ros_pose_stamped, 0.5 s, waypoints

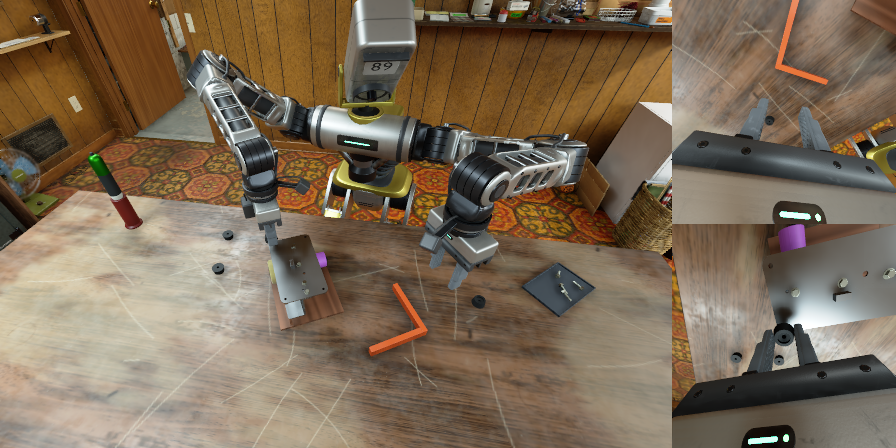R 445 -103 128, -1 -1 -100, 77 64 -2, 28. L 461 280 173, 0 0 -100, -71 -71 0, 44. Base. Camera 871 215 635, -69 -25 -68, -34 94 -1
right_pose: {position: {x: 0.4451, y: -0.1027, z: 0.1282}, orientation: {x: -0.423, y: -0.906, z: 0.009, w: 0.003}}
right_gripper: {position: 0.0278}
left_pose: {position: {x: 0.4607, y: 0.2802, z: 0.1732}, orientation: {x: 0.924, y: -0.382, z: 0.000, w: 0.000}}
left_gripper: {position: 0.0435}
base: {forward: 0.0000, left: 0.0000, turn_left: 0.000}

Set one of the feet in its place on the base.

right_pose: {position: {x: 0.4436, y: -0.1021, z: 0.1105}, orientation: {x: -0.423, y: -0.906, z: 0.009, w: 0.003}}
right_gripper: {position: 0.0011}
base: {forward: -0.0002, left: 0.0000, turn_left: 0.000}
